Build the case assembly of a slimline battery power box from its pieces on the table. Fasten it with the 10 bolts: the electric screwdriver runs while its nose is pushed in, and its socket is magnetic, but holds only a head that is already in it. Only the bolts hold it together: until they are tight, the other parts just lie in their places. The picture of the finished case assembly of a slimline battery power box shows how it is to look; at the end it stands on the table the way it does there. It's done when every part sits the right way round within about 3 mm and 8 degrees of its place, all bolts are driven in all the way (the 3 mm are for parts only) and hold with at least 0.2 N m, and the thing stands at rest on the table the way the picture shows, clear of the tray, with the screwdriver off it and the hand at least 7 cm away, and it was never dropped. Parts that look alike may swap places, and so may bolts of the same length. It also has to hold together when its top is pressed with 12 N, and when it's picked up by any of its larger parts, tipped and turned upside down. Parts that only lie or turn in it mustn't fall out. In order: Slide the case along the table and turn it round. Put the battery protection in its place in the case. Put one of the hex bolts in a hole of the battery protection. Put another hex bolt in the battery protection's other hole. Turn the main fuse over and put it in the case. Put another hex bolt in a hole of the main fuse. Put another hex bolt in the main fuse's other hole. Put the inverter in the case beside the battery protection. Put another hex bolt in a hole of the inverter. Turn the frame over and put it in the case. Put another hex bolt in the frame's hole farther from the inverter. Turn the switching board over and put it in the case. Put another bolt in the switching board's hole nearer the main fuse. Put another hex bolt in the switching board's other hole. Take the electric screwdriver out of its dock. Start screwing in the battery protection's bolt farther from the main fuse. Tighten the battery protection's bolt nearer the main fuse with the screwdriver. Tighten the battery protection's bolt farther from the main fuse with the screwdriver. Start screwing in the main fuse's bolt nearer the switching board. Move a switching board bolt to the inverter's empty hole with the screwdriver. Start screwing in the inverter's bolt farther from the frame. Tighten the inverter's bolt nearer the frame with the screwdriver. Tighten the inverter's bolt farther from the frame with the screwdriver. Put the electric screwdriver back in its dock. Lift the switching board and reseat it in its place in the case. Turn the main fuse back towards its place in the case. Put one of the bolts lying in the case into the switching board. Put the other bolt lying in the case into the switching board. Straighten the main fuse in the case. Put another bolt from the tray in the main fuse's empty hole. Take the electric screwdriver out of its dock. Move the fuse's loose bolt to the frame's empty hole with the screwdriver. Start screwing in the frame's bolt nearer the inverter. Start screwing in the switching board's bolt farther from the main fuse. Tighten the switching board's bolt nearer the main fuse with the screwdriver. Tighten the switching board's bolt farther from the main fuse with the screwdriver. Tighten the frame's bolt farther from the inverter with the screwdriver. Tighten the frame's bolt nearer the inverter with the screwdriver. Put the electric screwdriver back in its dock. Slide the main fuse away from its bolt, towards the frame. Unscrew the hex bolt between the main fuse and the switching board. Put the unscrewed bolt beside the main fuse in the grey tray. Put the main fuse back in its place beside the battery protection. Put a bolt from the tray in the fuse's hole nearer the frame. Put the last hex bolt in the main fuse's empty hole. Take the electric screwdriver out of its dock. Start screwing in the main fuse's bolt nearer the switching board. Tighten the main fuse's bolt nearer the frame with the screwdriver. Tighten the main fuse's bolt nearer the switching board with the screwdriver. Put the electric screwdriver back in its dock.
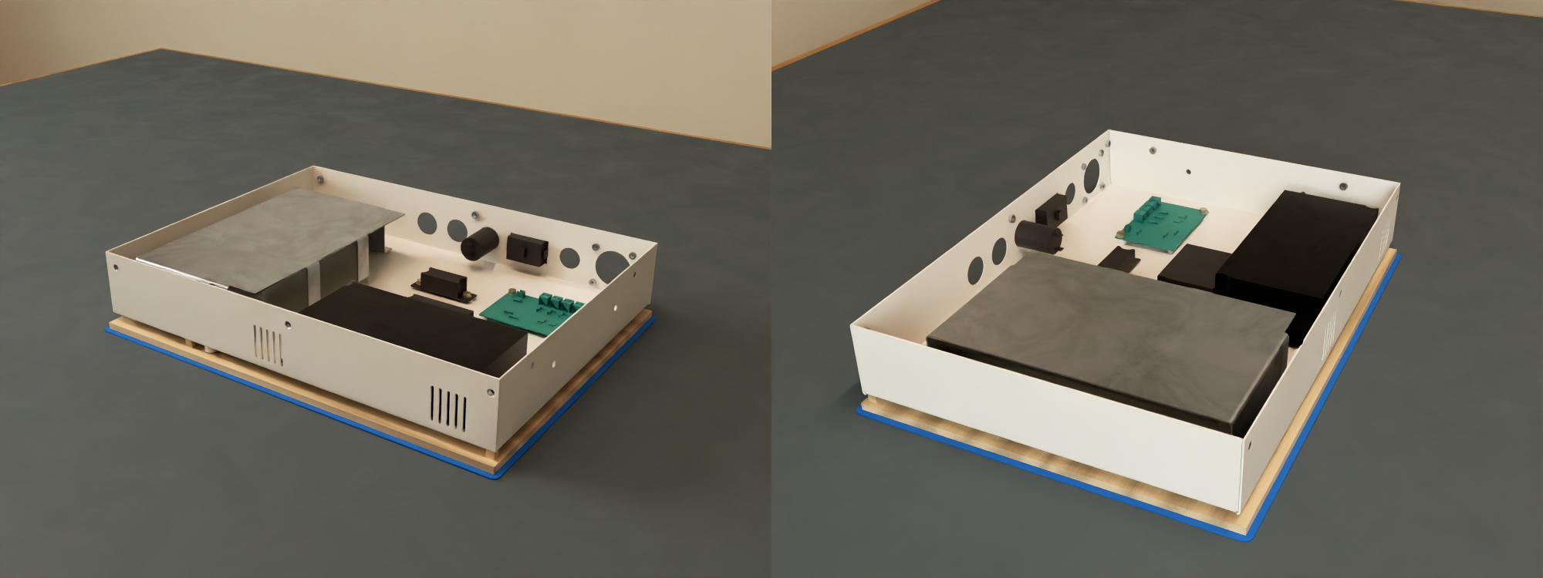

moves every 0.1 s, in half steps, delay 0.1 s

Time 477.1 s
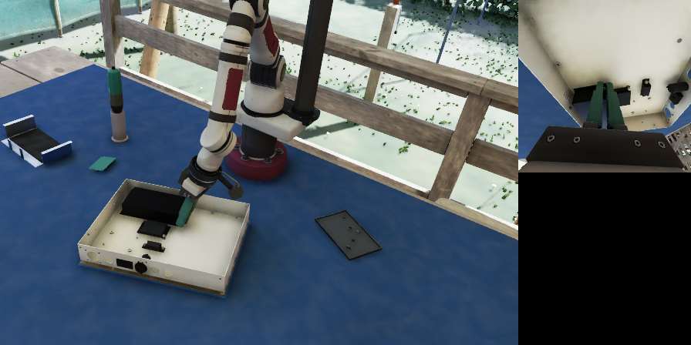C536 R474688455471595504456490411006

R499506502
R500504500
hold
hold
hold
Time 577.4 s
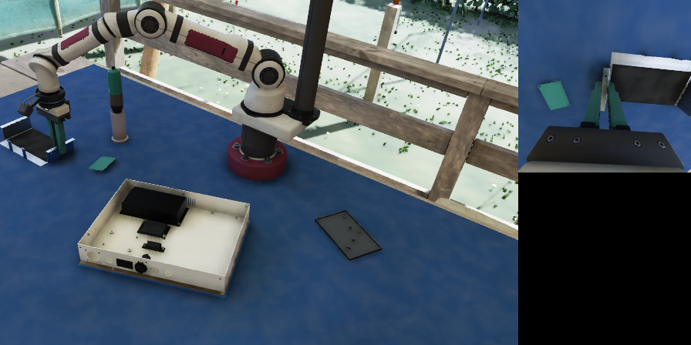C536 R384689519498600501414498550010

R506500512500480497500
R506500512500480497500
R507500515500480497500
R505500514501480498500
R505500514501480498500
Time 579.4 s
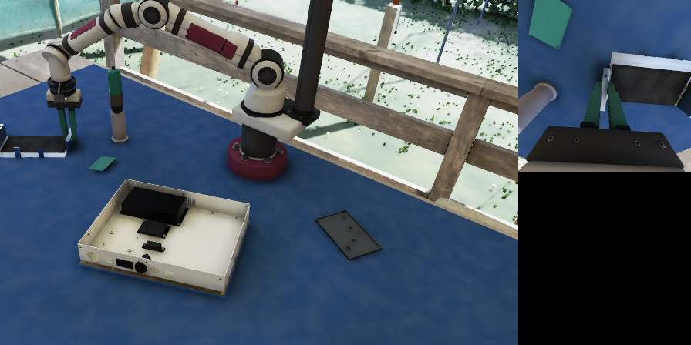C536 R386689535499600499401499484010

R498500513501482498500
R498500513501482498500
R497500515501480498500
R495500514501480498500
R495500514501480498500
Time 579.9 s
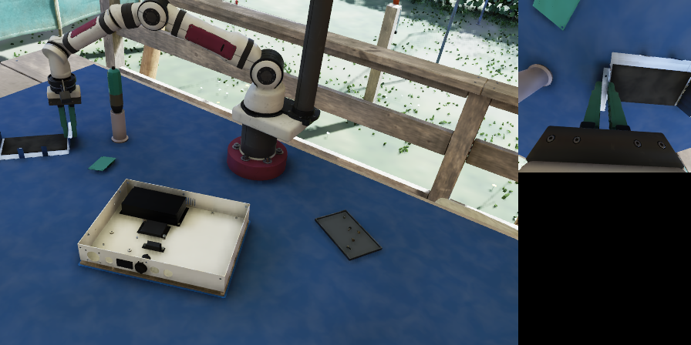C536 R384689539499600499405499468010

R495500514501482498500
R493502513501482498500
R493502513501480498500
R495500511501480498500
R493500510501480498500
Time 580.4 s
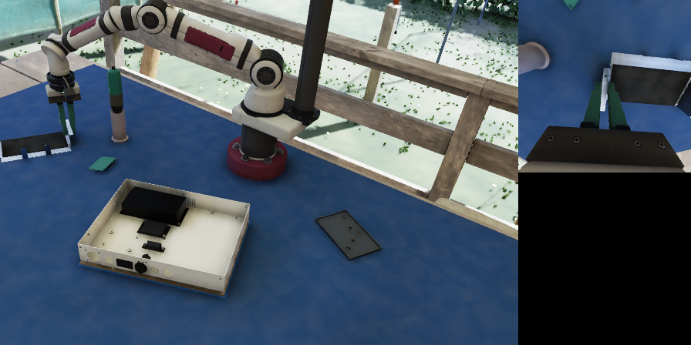C536 R382689542499600499412499452010

R492502511501480498500
R492502511503482500500
R495500511503482500500
R496500509501482498500
R495500506501486498500
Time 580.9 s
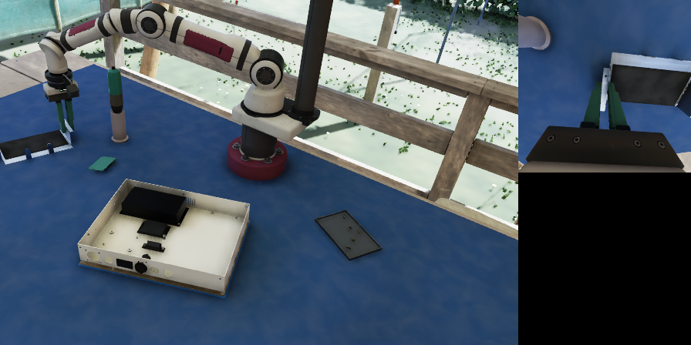C536 R380689545499600499421499439010

R498500503
hold
hold
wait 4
R502500501503498500515
R500500500503498500514
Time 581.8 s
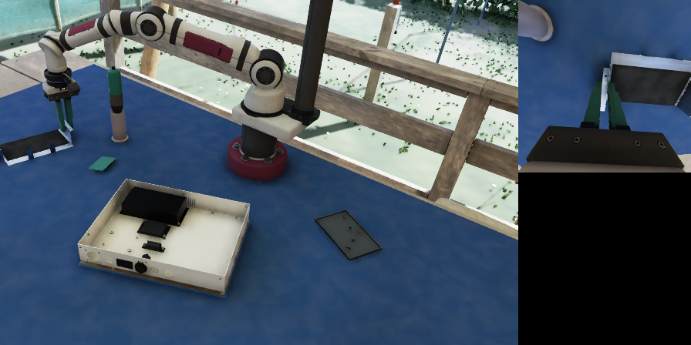C536 R379689546499600498424499435010

R499502502
R499500502501498498500
R500500500
hold
hold
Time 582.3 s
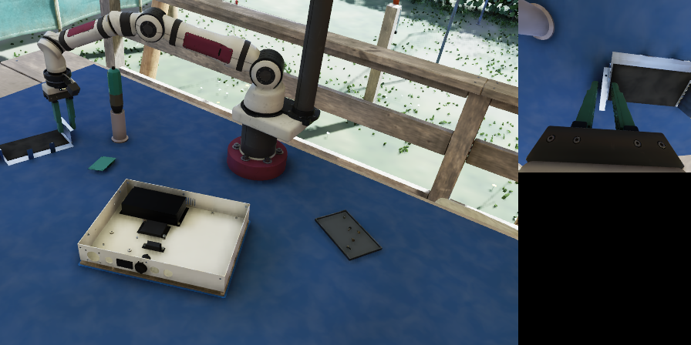C536 R379689546500600499425500434024

hold
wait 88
R500488500
R500468497
R496462495503500500500
R496468492506500499500
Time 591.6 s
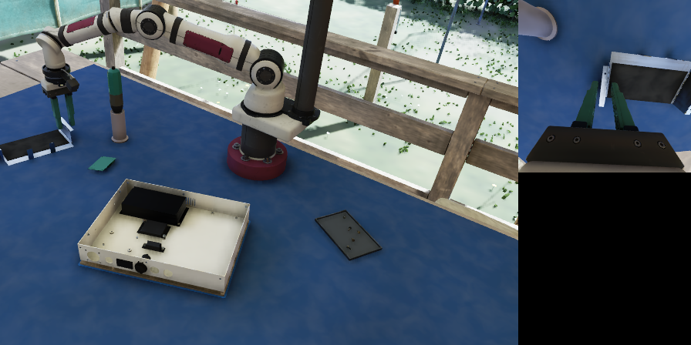C536 R379685546500600500425500434024

R489480487516500499500
R482492480524502500512
R480500473530504502500
R479502468534506505535
R479500465536508509500
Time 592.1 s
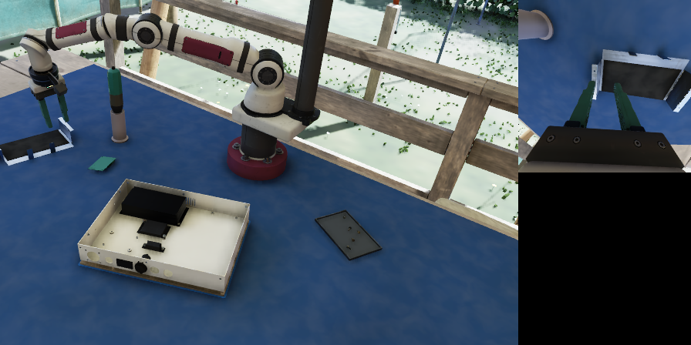C536 R375681541499598519424512437043

R480496463535508513530
R481492464534506517500
R486488465532506521500
R491486464528502523500
R495486462525498523500
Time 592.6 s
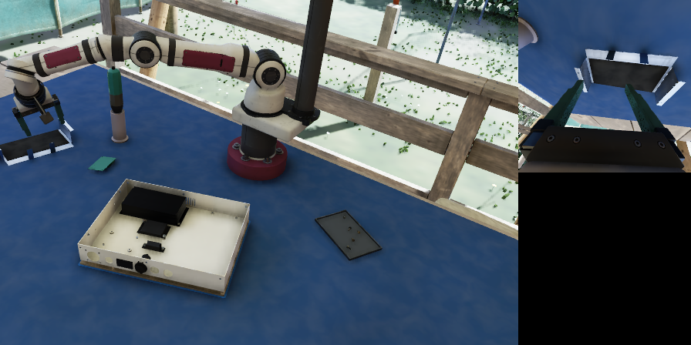C536 R371679531488586549417518447080

R499488460519496521500
R505490462513494519500
R511492461509490519500
R517492460505488516500
R519494460502488514500
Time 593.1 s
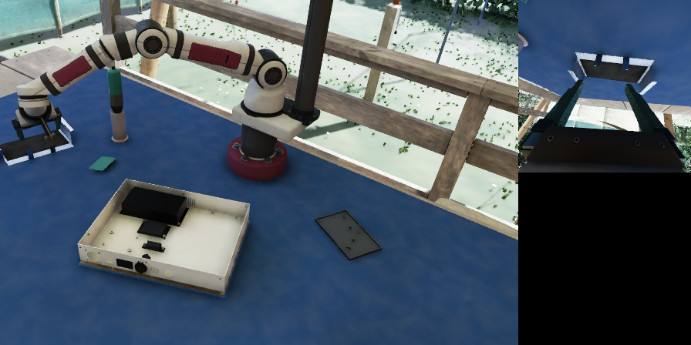C536 R372676520468574559418510443080

R522498459501488513500
R521502464497490510500
R521502471497492508500
R515506479496494505500
R506510492499496502500
